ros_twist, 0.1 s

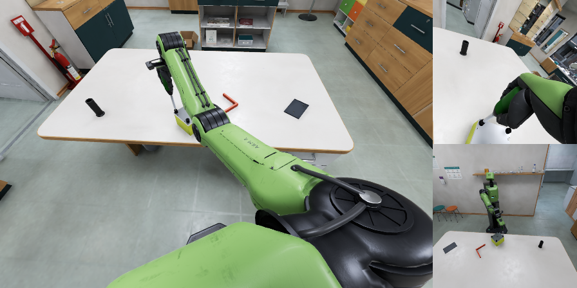R 743 -55 1011, 0 0 -100, 97 22 0, 28, tips 14 24 124, 23 67 126, 5 67 125, -10 43 56. Base. Head -22 56. Camera 117 -27 1435, 52 -21 -83, -38 -93 0

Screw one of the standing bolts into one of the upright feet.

twist: {linear: {x: 0.005, y: 0.005, z: -0.010}, angular: {x: 0.00, y: 0.00, z: 0.00}}
gripper: {position: 0.013}
thumb: {thumb_x: 0.000, thumb_y: 0.000, thumb_z: 0.000}
index: {index_x: 0.000, index_y: 0.000, index_z: 0.000}
middle: {middle_x: 0.000, middle_y: 0.000, middle_z: 0.000}
ring: {ring_x: 0.000, ring_y: 0.000, ring_z: 0.000}
cmd_vel: {linear: {x: 0.000, y: 0.000}, angular: {z: 0.00}}
head: {pan: 0.00, tilt: 0.00}
